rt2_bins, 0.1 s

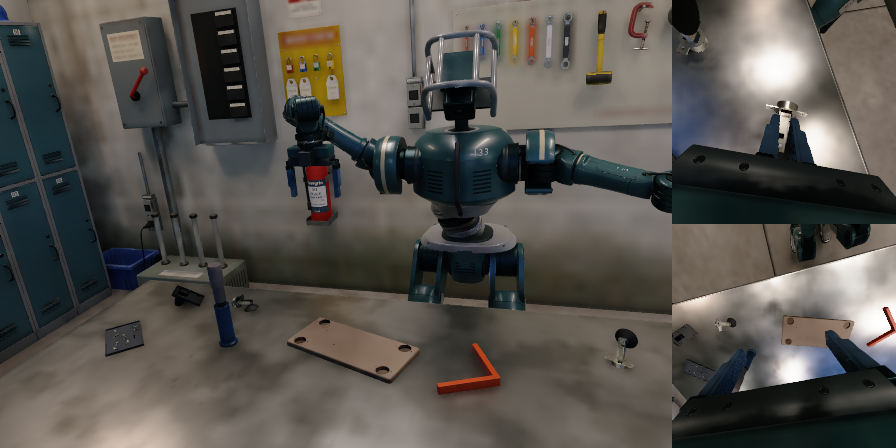R 386 -328 355, 0 0 -100, 0 100 0, 110. L 387 535 31, -25 -46 -85, -88 47 1, 13. Base. Camera 1499 170 677, -88 -35 -32, -34 93 -10

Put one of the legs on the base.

0 128 128 128 128 128 128 0 128 127 137 128 128 128 255 128 128 128
